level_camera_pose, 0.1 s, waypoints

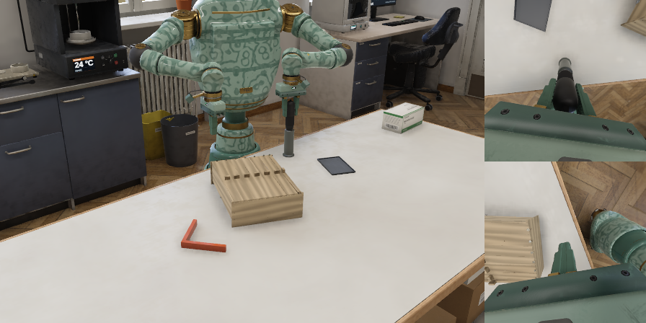R -108 666 1752, 0 100 0, -50 0 86, 0. L 187 653 1916, 0 100 -2, -94 -1 -35, 35. Base. Camera 834, 0 41 91, 100 0 0
R473667688500600500450500586000 L547663729500600498406499465035 B500500500

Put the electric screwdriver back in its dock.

R473666688501600500450501587000 L547663729500600499406499466062
